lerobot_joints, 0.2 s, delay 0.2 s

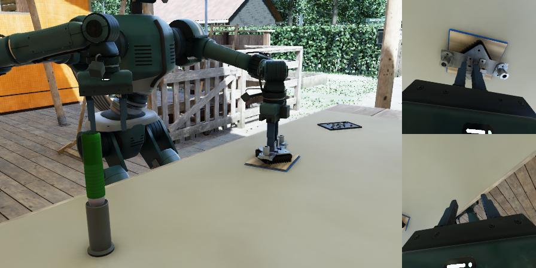R joints 75 77 -64 109 -90 102 61, 399 -389 182, 0 0 -100, -49 -87 0, 54. L joints 72 19 -75 75 -108 93 -115, 532 86 64, 0 0 -100, -21 98 0, 14. Torso joints 330. Base. Camera 1084 -836 379, -65 71 -26, 74 67 -1
{"right_j1.pos": 74.9, "right_j2.pos": 76.5, "right_j3.pos": -64.2, "right_j4.pos": 109.0, "right_j5.pos": -89.7, "right_j6.pos": 101.7, "right_j7.pos": 61.3, "right_grip.pos": 49, "left_j1.pos": 72.4, "left_j2.pos": 19.4, "left_j3.pos": -75.4, "left_j4.pos": 75.2, "left_j5.pos": -108.4, "left_j6.pos": 93.4, "left_j7.pos": -114.7, "left_grip.pos": 12, "t1.pos": 329.6, "forward.pos": 0.0, "left.pos": 0.0, "turn_left.pos": 0.0}

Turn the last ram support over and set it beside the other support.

{"right_j1.pos": 74.9, "right_j2.pos": 76.5, "right_j3.pos": -64.2, "right_j4.pos": 108.9, "right_j5.pos": -89.7, "right_j6.pos": 101.7, "right_j7.pos": 61.3, "right_grip.pos": 49, "left_j1.pos": 72.7, "left_j2.pos": 19.5, "left_j3.pos": -75.4, "left_j4.pos": 74.8, "left_j5.pos": -108.2, "left_j6.pos": 93.5, "left_j7.pos": -115.1, "left_grip.pos": 0, "t1.pos": 329.6, "forward.pos": 0.1, "left.pos": 0.1, "turn_left.pos": 0.0}
